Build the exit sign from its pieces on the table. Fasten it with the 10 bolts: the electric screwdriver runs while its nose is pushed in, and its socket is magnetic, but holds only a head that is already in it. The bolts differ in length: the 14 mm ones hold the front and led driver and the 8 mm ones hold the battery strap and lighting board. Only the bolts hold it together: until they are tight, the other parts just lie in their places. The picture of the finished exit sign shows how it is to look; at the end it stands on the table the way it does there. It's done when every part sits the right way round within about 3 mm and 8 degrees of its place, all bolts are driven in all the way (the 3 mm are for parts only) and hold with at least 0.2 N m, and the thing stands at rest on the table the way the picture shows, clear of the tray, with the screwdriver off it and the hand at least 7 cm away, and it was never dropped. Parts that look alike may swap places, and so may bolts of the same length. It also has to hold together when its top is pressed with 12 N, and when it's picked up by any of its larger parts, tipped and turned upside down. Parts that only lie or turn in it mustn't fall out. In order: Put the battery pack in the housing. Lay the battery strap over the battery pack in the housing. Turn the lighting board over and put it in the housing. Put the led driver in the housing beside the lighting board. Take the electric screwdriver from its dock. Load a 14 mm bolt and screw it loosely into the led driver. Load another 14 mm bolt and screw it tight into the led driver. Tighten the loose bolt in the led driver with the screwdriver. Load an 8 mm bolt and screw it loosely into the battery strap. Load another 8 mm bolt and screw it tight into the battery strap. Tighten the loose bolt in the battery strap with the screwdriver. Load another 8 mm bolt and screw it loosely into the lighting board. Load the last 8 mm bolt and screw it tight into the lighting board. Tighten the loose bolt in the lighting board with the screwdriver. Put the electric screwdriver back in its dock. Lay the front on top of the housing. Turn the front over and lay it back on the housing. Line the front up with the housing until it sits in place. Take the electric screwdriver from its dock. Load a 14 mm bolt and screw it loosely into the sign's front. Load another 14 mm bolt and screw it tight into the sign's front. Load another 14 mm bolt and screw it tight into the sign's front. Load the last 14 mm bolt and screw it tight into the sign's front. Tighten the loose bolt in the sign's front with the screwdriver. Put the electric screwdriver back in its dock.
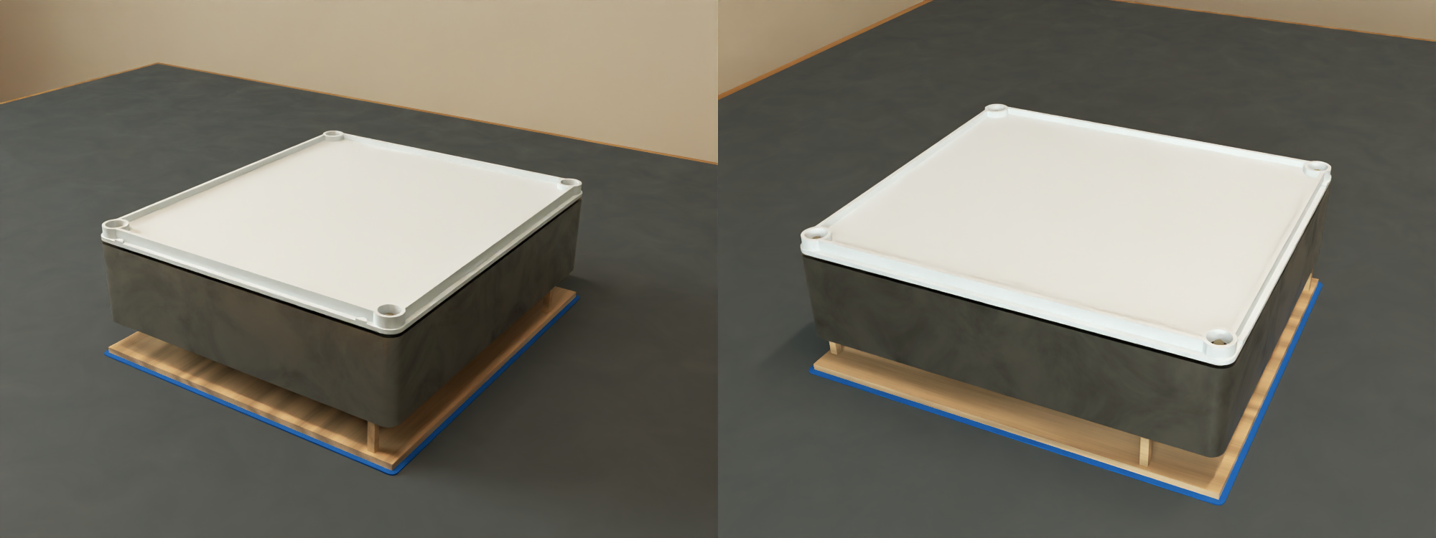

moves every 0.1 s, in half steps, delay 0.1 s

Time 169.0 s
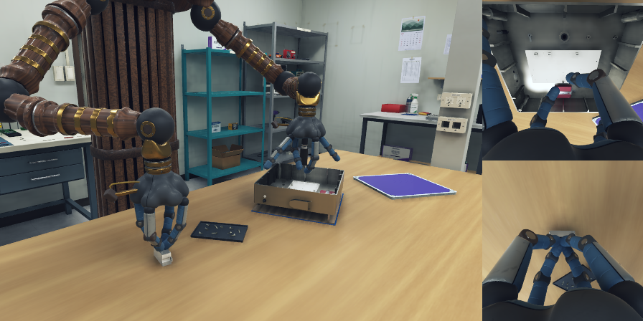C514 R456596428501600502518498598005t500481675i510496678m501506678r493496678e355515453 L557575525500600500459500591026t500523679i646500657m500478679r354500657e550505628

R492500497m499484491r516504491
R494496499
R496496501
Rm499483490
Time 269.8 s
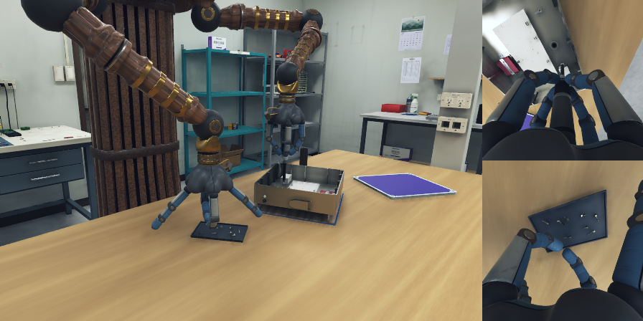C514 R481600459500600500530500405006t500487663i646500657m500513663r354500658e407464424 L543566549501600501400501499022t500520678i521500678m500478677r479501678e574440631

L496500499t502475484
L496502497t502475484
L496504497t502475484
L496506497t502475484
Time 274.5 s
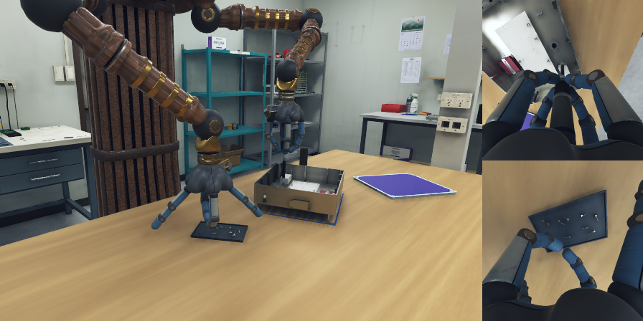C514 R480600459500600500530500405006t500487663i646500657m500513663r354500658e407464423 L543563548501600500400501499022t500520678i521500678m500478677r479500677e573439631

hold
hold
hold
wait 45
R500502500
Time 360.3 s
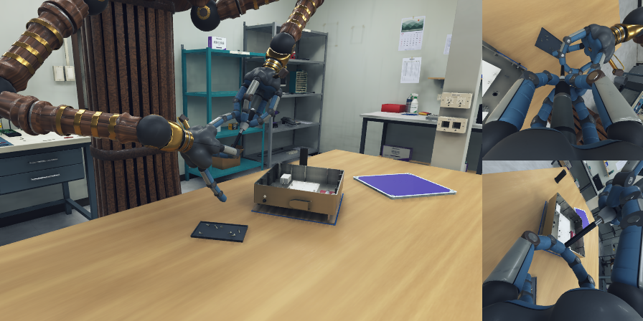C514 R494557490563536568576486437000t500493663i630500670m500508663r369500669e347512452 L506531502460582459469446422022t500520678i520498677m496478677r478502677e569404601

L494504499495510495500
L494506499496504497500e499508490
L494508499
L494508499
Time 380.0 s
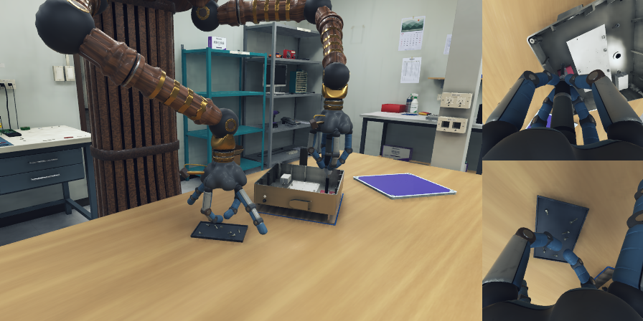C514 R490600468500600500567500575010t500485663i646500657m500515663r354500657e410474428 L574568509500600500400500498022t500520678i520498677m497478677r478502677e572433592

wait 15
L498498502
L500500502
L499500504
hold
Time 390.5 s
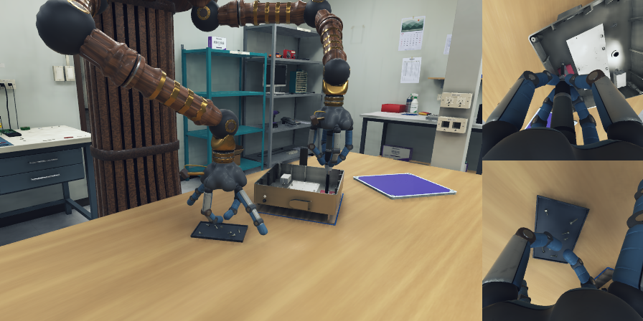C514 R490601468500600500566500576010t500485663i646500657m500515663r354500657e410475428 L575565509500600500400500498022t500520678i520498677m496478677r478503677e573436597

R493520505498494500500
R493516505500496500500
R496512503
R498510502500498498500
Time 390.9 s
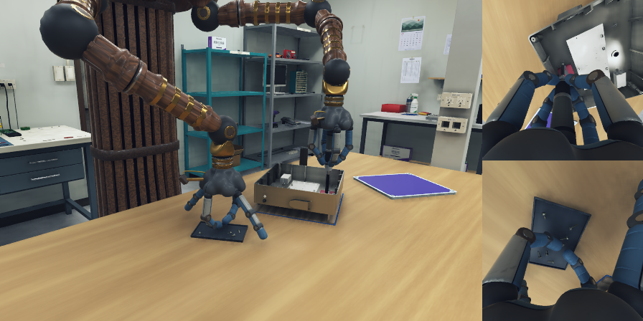C514 R489605469499600500562501578010t500485663i646500657m500515663r354500657e411477429 L575565509500600500400500498022t500520678i520498677m496478677r478503677e573436597

R498506502
hold
R498500500
R498500500t500503500m500498500
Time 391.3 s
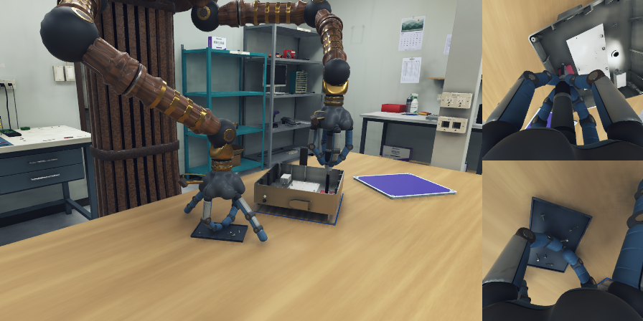C514 R489607469500600500561500579010t500485663i646500657m500515663r354500657e411478430 L575565509500600500400500498022t500520678i520498677m496478677r478503677e573436597

Rt500505500m500495500
Rt500505500
Rt500505500m500495500
Rt500500499m500499500
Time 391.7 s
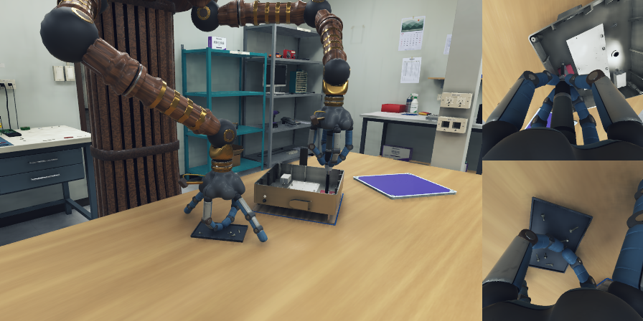C514 R489607469500600500561500579002t500489663i646500657m500511663r354500657e411478430 L575565509500600500400500498022t500520678i520498677m496478677r478503677e573436597

Rt500502498i497500502m500497497r503500503
Ri493500506r506500505
R498498502i492500506m500497498r507500506
R498494502i493500505r508500506
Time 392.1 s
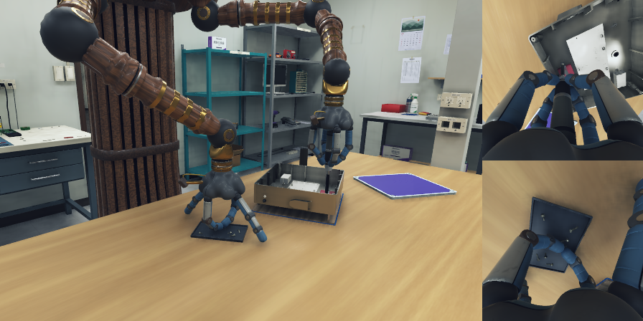C514 R489607469500600500561500579000t500490663i643500660m500510662r357500660e411478430 L575565509500600500400500498022t500520678i520498677m496478677r478503677e573436597

R498488502i493500505r508500506
R498484500r507500505
R498484500i496500503r505500504 Lt501477485
R498486502i496500503 Lt501477485
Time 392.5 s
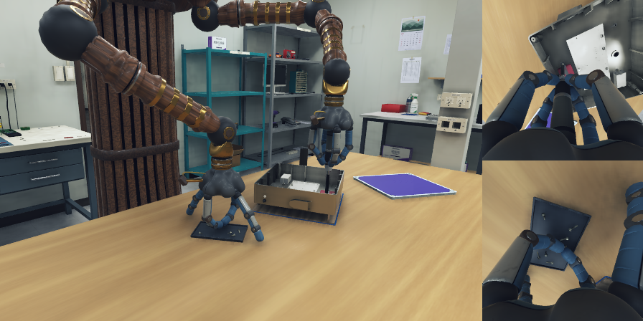C514 R489605469500600500561500579000t500491663i634500666m500510663r366500667e410477429 L575565509500600500400500498022t500520678i520498677m496478677r478503677e573436597

R500492502r502500501 Lt501477485
hold
hold
Lt501477485
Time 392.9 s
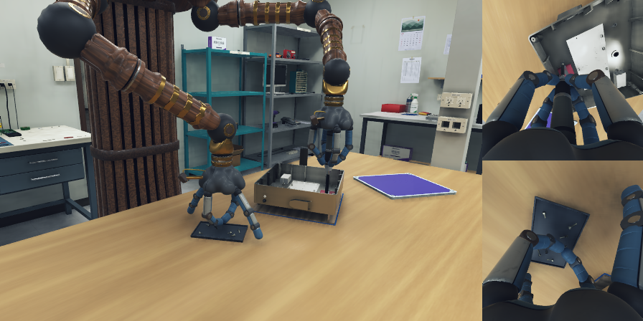C514 R489603469500600500561500579000t500491663i631500669m500510663r370500669e410476429 L575565509500600500400500498022t500520678i520498677m496478677r478503677e573436597

Lt501477485
Lt501477485
Lt501477485
Lt501477485
Lt501477485
Lt501477485
Lt501477485
Lt501477485
Lt501477485
Lt501477485
Lt501477485
R495498505500496500500 Lt501477485
R490498515500488500500e512494502 Lt501477485
R484498532500478500500 Lt501477485
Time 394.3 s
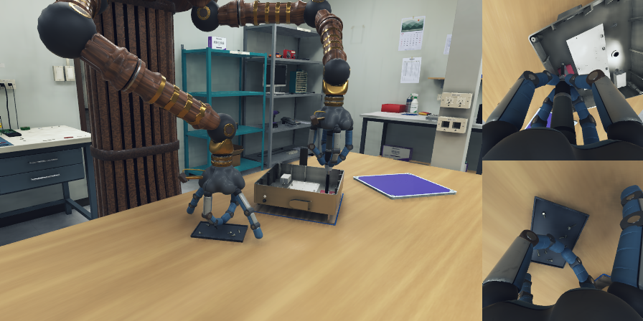C514 R488603470500600500559500581000t500491663i631500669m500510663r369500669e410476429 L575565509500600500400500498022t500520678i520498677m496478677r478503677e573436597

R477498551500464500500 Lt501477485
R472500563500454500500 Lt501477485
R471502565500452500500e533492508 Lt501477485
R472508559500458502500 Lt501477485
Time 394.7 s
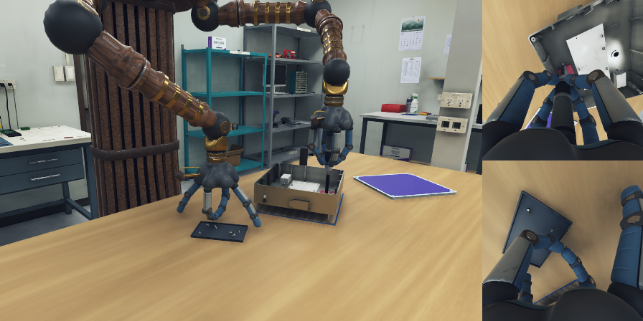C514 R484604481500600500533500594000t500491663i631500669m500510663r369500669e414474429 L575565509500600500400500498022t500520678i520498677m496478677r478503677e573436597

R478514544500470500500 Lt501477485
R487516524502482500500 Lt501477485
R493514509 Lt501477485
R494510501 Lt501477485
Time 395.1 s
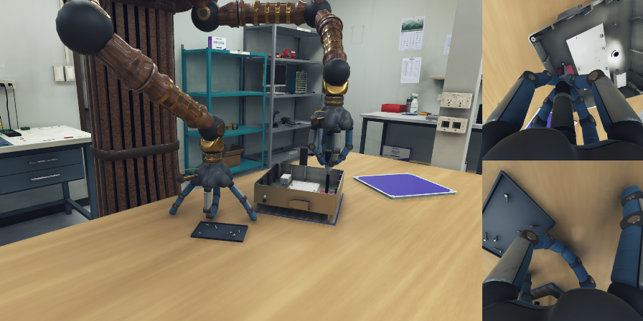C514 R480607489500600500514500599000t500491663i631500669m500510663r369500669e418475431 L575565509500600500400500498022t500520678i520498677m496478677r478503677e573436597

R496506499500500500500 Lt501477485m502534476
R496506499 Lt501477485
Lt501477485
Lt501477485
Lt501477485
Lt501477485
Lt501477485
Lt501477485
Rt500501499m500498499r501500501 Lt501477485
Rt500501500m500499500r501500500 Lt501477485
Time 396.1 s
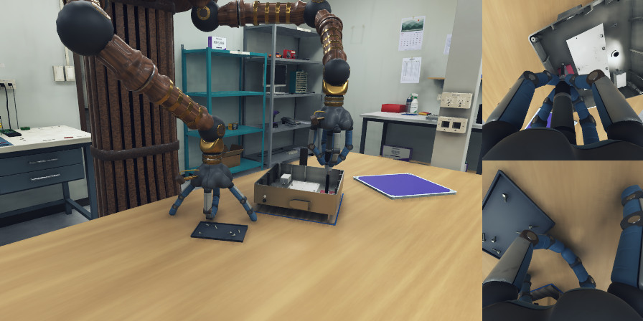C514 R480607489500600500514500599000t500491663i631500669m500510663r368500668e419475431 L575565509500600500400500498022t500520678i520498677m496478677r478503677e573436597

Rt500499500m500501500r501500500
Rt500498500m500502500r501500500
Rt500497500m500503500r500500501 Lt501477486
Rt500496500m500504500r501500501 Lt501477486
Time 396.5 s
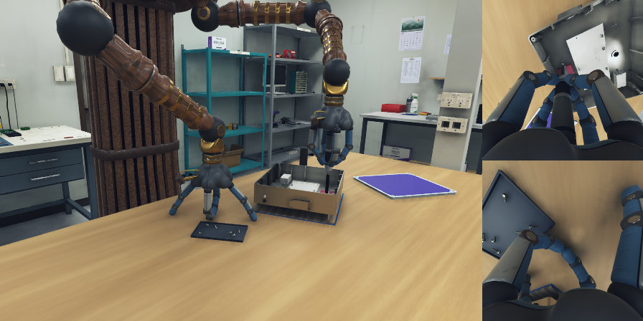C514 R480607489499600500514500599001t500490663i631500669m500511663r368500667e419475431 L575565509500600500400500498022t500520678i520498677m496478677r478503677e573436597

Rr501500501 Lt501477485
Rt500498500 Lt501477485
Lt501477485
Rm500501500 Lt501477485
R496504499 Lt501477485
R496502499 Lt501477485
R496496499 Lt501477485
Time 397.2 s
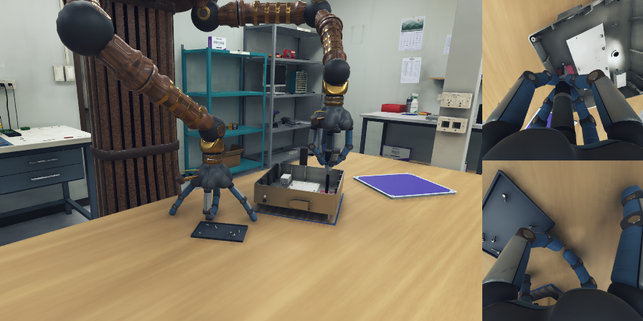C514 R480607489500600500514500599010t500486663i631500669m500515663r367500667e419475431 L575565509500600500400500498022t500520678i520498677m496478677r478503677e573436597

R496486499r502500501 Lt501477486
R496468499t500501499i515500489m500499499r487500490 Lt501477486
R498446498t500503498i513500491m500495497r489500492 Lt501477485
R498426498500502500500t500506496i503500498m500491494r497500499e498448484 Lt501477485
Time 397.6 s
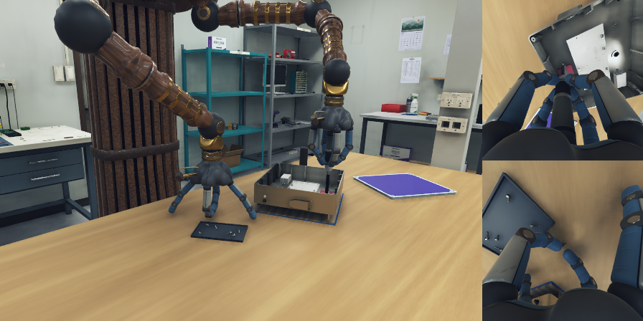C514 R480604489500600500514500599010t500486663i634500667m500515663r366500667e418473430 L575565509500600500400500498022t500520678i520498677m496478677r478503677e573436597

R496408501500506500500t500508495i494500504m500488492r507500505 Lt501477485
R496406503500518500500i492500506m500492494 Lt501477485r534498477
R499416504500534500500t500496504i508500493m500505505r493500494 Lt501477486
R502436502500548502500e485484490 Lt501477486
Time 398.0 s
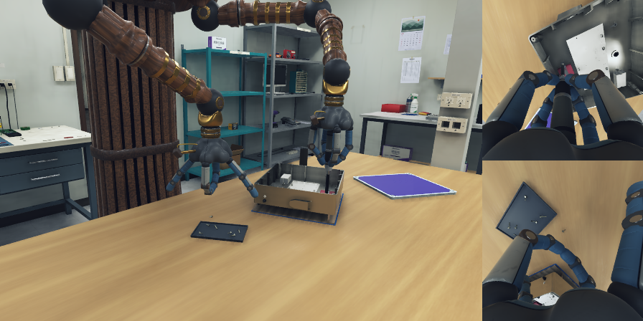C514 R479585489500600500520500598000t500492659i636500666m500507657r365500666e415461426 L575565509500600500400500498022t500520678i520498677m496478677r478503677e573436597

R500460502500560502500t500496503 Lt501477485
R498480502500566500500 Lt501477485
R496490503502568500500e474534501 Lt501477485
R494496501500568500500r499500499 Lt501477486
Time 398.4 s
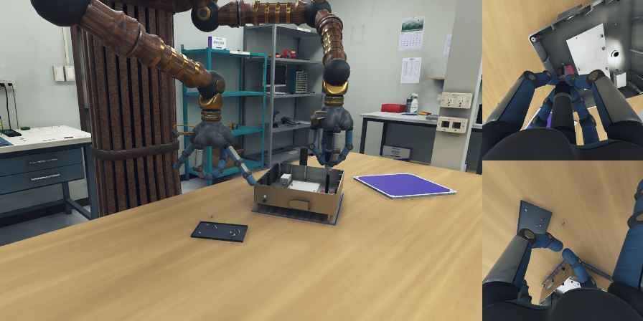C514 R480575489500600500559500580005t500487663i645500658m500512663r355500658e410462424 L575565509500600500400500498022t500520678i520498677m496478677r478503677e573436597

R494500501500568500500 Lt501477486
R494500501500568500500e477540505 Lt501477486
R494500501500566500500 Lt501477485
R496500501500566500500 Lt501477485i467502476
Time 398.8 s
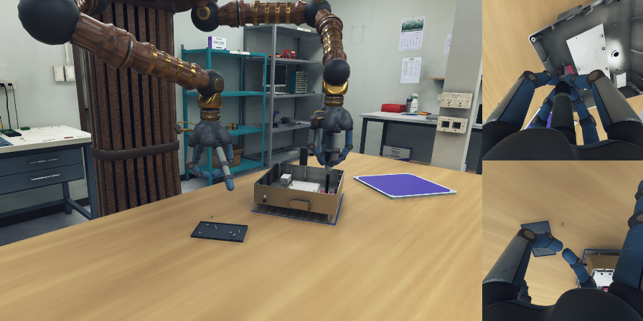C514 R479575489500600500592500539006t500487663i646500657m500512663r354500657e404471425 L574565509500600500400500498022t500520678i520498677m496478677r478503677e573436597

R496500501500566500500 Lt501477485
R496500503498566500500e480540514 Lt501477486
R496498501498566500500 Lt501477486
R496500501500566500500 Lt501477486
